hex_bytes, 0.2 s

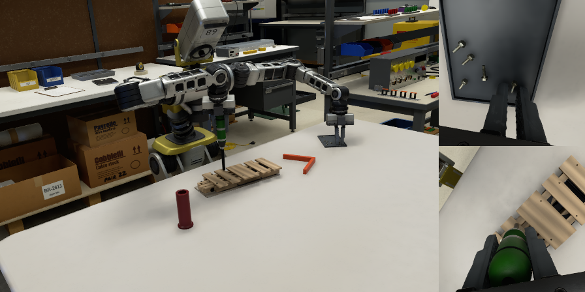R -22 435 1390, 2 97 26, 100 0 -5, 31. L 486 620 1681, -2 98 -19, 99 0 -12, 11. Base. Camera 1398, -2 34 94, 100 7 0

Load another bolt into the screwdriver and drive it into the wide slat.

7FE800807800800800CED7F480680A804986800E6E800800800
